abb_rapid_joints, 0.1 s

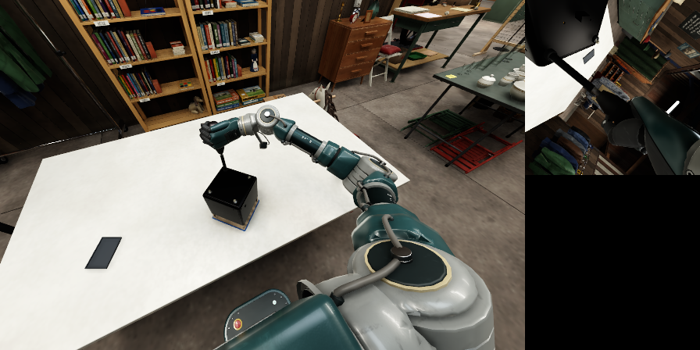R joints 47 46 -45 95 -58 43 27, 625 -55 347, 83 55 -11, -56 82 -15, 0, tips 37 65 102, 20 35 72, 5 34 72, -9 30 68, -20 28 66. Torso joints 760. Base. Head -25 52. Camera 121 -36 714, 55 -26 -79, -43 -90 0
MoveAbsJ [46.6,46.4,-44.7,94.9,-57.8,42.6,27.0], vmax, fine, tool0;
g_MoveTo 0.0;
Set_thumb [36.9,65.3,101.8];
Set_index [19.7,35.2,72.0];
Set_middle [5.4,34.2,71.7];
Set_ring [-8.7,29.6,68.1];
Set_little [-20.0,28.3,66.5];
Set_torso [760.3];
Set_base [0.0,0.0,0.0];
Set_head [-25.3,52.1];

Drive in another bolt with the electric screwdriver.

MoveAbsJ [46.9,47.1,-44.3,96.0,-57.7,42.4,27.6], vmax, fine, tool0;
Set_thumb [34.4,74.1,96.2];
Set_index [20.9,43.2,54.0];
Set_middle [4.7,43.2,52.7];
Set_ring [-10.4,41.5,48.5];
Set_little [-22.0,39.3,48.5];
Set_base [-0.1,0.0,0.0];
